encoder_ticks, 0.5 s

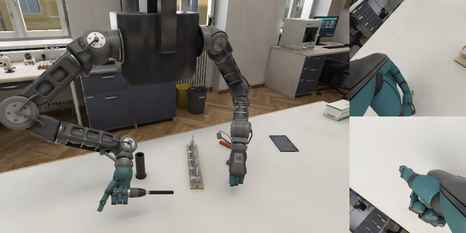R joints 37 59 -104 123 -32 -90 -71, 392 -291 123, 96 -23 17, 13 -20 -97, 0, tips 65 96 80, 22 33 65, 5 31 59, -12 31 63. L joints -9 41 -30 117 24 -49 8, 384 167 24, 0 0 -100, -83 55 0, 0, tips 18 -39 107, 19 -53 108, 6 -44 67, -10 -41 61. Torso joints 415. Base. Camera 903 -335 685, -80 37 -46, 42 91 1
2471,2716,866,3450,1688,1024,1245,0,65,96,80,22,33,65,5,31,59,-12,31,63,1949,2511,1703,3375,2323,1492,2138,0,18,-39,107,19,-53,108,6,-44,67,-10,-41,61,415,0,0,2048

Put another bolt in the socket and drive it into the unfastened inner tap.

2472,2719,867,3453,1691,1028,1245,0,63,96,80,22,36,62,5,35,57,-12,34,57,1982,2430,1685,3360,2351,1462,2179,0,18,-41,106,19,-51,107,6,-44,68,-10,-41,61,415,0,0,2048
